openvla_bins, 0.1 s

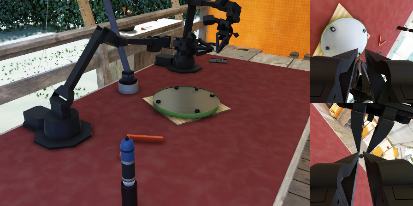R 243 -232 1290, 95 22 -24, -11 -47 -88, 8. L 270 -230 1280, -39 92 -9, -29 -22 -93, 14. Camera 589, 0 -90 -43

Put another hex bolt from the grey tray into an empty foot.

125 127 129 128 127 129 13 131 123 129 128 127 127 53
